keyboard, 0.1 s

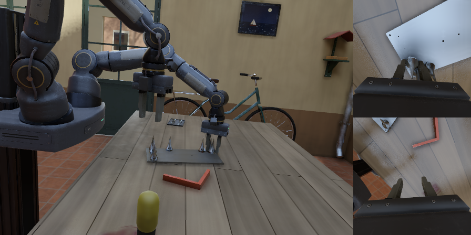R -61 179 751, 0 100 0, 86 0 -52, 48. L 192 382 1076, 0 100 1, -93 0 37, 32. Base. Camera 415, 2 23 97, 100 -9 0

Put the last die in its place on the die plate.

L> a1 f2 x10
